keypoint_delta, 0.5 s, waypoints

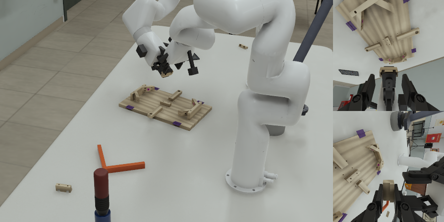R 20 736 1541, 51 50 -70, 30 -86 -41, 21. L 46 703 1507, -29 87 40, -81 0 -59, 55. Camera 896, 2 51 86, 100 -4 0

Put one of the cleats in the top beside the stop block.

R500500500506482492494518508 L494518509500501499500501499
